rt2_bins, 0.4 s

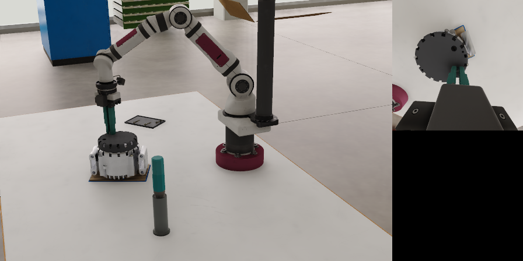R 426 -118 904, -1 0 -100, 61 -79 0, 7. Camera 748 1583 1561, -32 -87 -36, -93 36 -2

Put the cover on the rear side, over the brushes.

0 128 128 128 128 128 128 183
